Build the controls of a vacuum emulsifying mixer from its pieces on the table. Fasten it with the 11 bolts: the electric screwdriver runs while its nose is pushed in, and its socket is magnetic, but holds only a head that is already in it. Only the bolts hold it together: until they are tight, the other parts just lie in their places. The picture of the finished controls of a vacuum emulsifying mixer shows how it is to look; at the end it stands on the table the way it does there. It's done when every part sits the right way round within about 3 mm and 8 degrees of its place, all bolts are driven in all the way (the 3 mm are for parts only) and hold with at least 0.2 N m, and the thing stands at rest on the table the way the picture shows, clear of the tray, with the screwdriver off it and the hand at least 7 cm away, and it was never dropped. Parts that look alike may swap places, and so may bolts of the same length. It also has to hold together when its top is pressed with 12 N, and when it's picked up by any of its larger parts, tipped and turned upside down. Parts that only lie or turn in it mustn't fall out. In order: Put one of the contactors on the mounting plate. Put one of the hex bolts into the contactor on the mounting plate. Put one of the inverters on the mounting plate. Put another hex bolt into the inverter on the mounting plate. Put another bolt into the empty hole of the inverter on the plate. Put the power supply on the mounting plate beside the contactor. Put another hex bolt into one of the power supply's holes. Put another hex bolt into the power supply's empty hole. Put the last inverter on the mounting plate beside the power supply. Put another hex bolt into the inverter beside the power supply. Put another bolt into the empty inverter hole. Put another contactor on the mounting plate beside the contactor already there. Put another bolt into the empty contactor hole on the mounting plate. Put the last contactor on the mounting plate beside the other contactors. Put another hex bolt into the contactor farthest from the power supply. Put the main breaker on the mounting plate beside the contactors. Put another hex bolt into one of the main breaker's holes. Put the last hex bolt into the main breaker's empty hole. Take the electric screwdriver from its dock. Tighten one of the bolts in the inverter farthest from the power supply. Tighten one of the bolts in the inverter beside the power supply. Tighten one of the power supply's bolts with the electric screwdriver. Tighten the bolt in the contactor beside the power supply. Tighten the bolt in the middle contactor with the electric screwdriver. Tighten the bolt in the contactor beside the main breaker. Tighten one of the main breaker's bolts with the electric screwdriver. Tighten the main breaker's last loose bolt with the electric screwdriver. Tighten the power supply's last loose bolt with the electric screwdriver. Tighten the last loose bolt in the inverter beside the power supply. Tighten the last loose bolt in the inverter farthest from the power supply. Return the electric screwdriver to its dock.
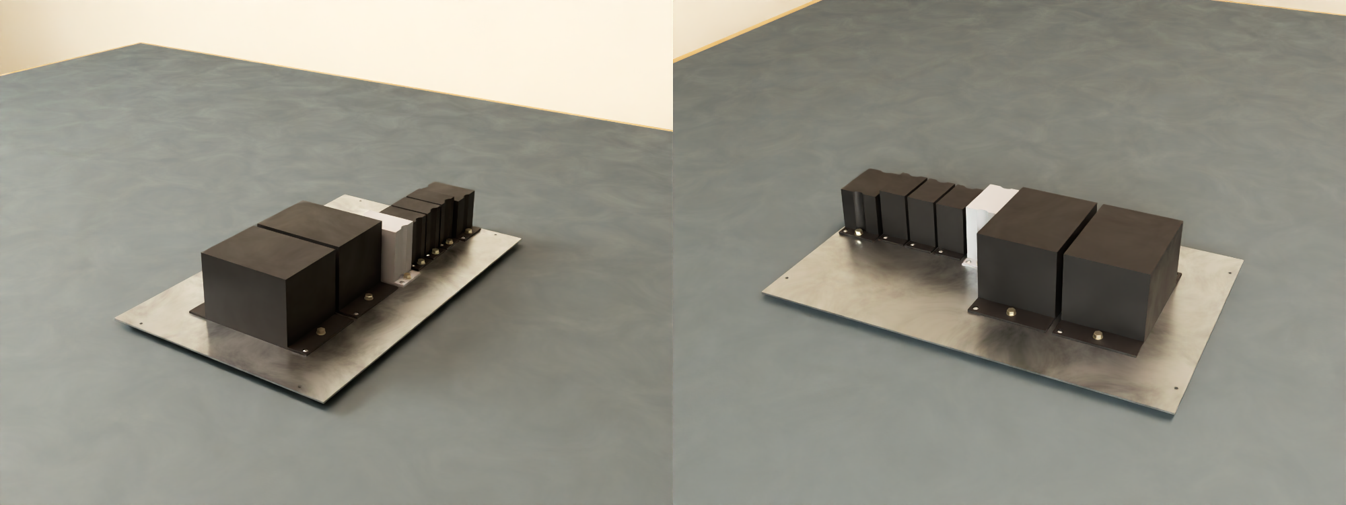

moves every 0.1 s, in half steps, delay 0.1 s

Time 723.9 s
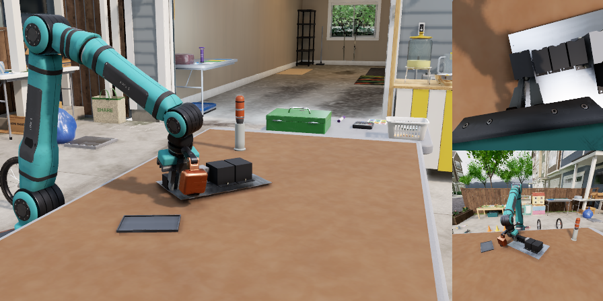C514 R460616590482594531587500550010

hold
hold
hold
hold
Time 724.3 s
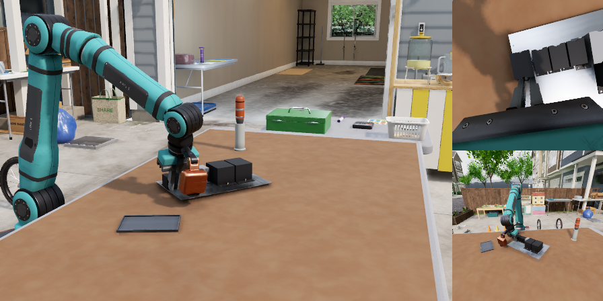C514 R460616590482594531587500550010

hold
hold
hold
hold
hold
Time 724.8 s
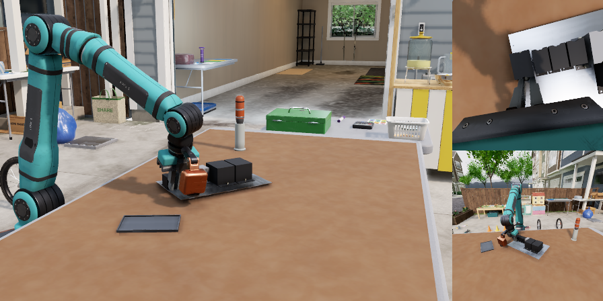C514 R460616590482594531587500550010

hold
hold
hold
hold
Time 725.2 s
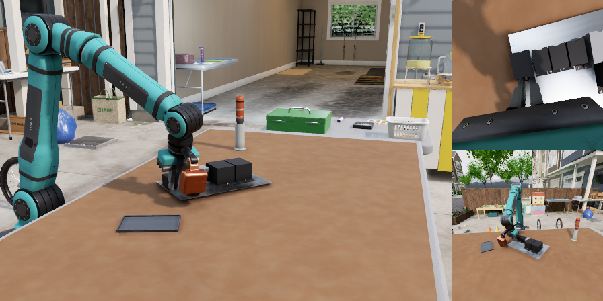C514 R460616590482594531587500550010

hold
hold
hold
hold
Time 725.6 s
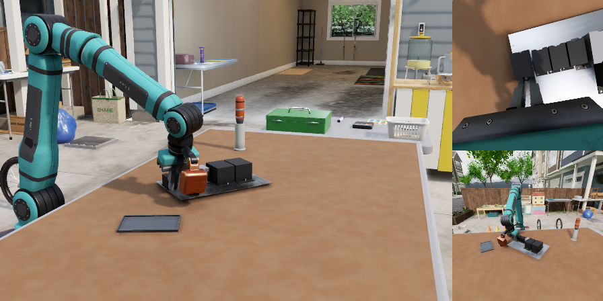C514 R460616590482594531587500550010

hold
hold
R500492500
R502478495
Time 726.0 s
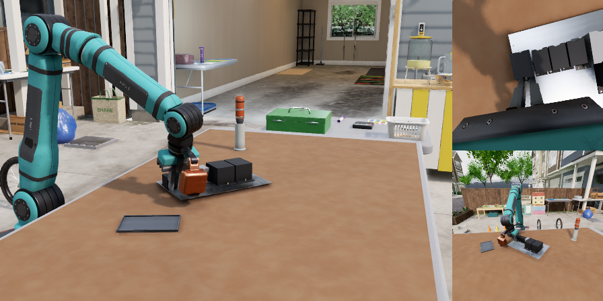C514 R460616590482594531587500550010

R508460492
R513440494499502498500
R520426506499504498500
R529416531497508499500
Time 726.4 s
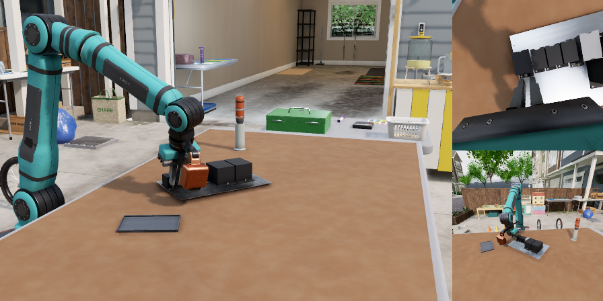C514 R461609589483594531587500549010

R536416558495512498540
R540426587492516497540
R541438604492518497540
R542448615491520495528
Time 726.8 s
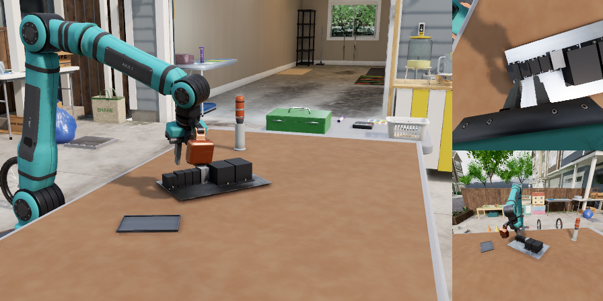C514 R468595600486595528591500542046

R542456617491520495500
R543460619491520495500
R546460615492520497500
R545458613492522497500
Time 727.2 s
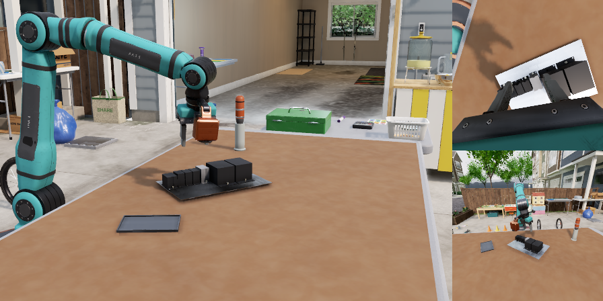C514 R476587621492597524595500530064

R547458613492522497500
R543460614492522497500
R542460615492520497500
R539460614493520499500
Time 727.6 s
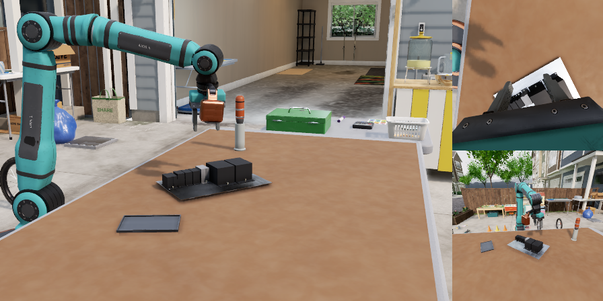C514 R484580642496598519599500517064

R539460614493520499500
R541462613493520499500
R542462615492520497500
R542460615491520500500
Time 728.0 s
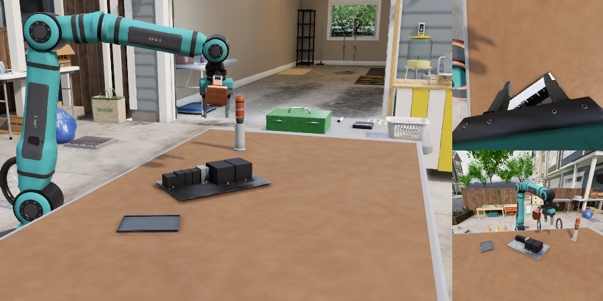C514 R492572665500599513600500503064

R540460618491520500500
R539460618491520500500
R537458619493520499500
R533458616494520501500
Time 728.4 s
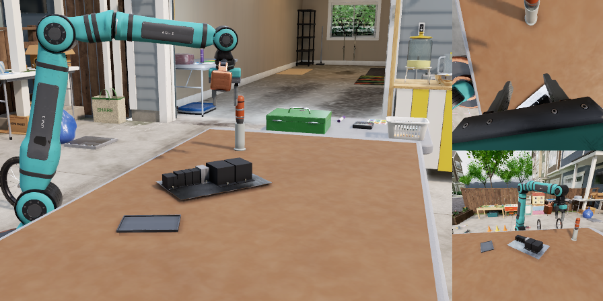C514 R499566684501600507600500492064

R535460616492520501500
R534464614492520501500
R535470611495516502500
R532478599498512501500
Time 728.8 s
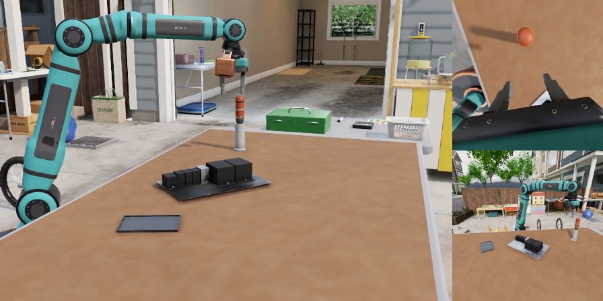C514 R506559706501600501598500479064

R529490581500506500500
R520508557500502500500
R513522534
R505528515
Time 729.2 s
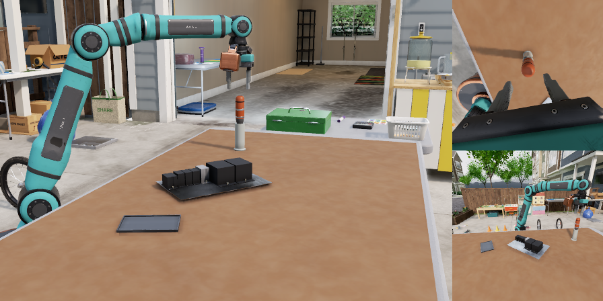C514 R511559720500600500597500475064

R498526505
hold
R497504499
hold
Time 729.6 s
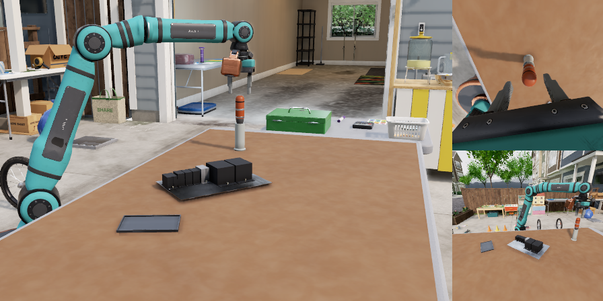C514 R511563721500600500597500475064

hold
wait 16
R497502499
R498512495
R499524492
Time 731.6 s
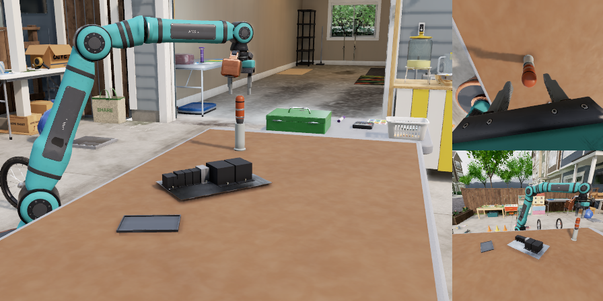C514 R511565721500600500597500475064

R500534489
R499540492
R498542495
R497536497
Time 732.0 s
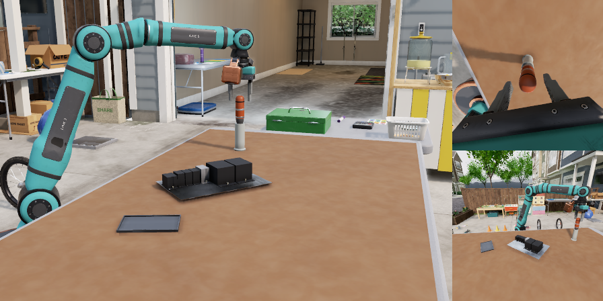C514 R511572720500600500597500475064

R497530499
R497522499
R497516499
R497512499
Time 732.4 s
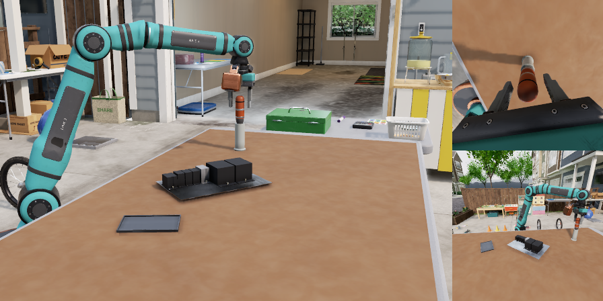C514 R511577720500600500597500475064

R497508499
R497504499
hold
R497498499
